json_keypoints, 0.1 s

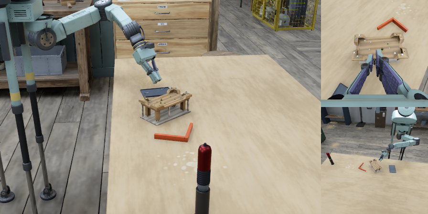R 768 -264 148, 44 -50 -75, -79 -61 -5, 6. Base. Camera 704 -1945 760, 4 91 -41, 100 -5 0
{"arm": {"points": [715.8, -203.8, 237.7, 778.6, -256.0, 148.8, 757.8, -272.1, 147.4]}, "base": [0.0, 0.0, 0.000]}

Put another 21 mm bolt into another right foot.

{"arm": {"points": [692.9, -247.3, 224.9, 775.6, -289.7, 147.8, 759.7, -310.1, 146.4]}, "base": [-0.1, 0.0, 0.000]}
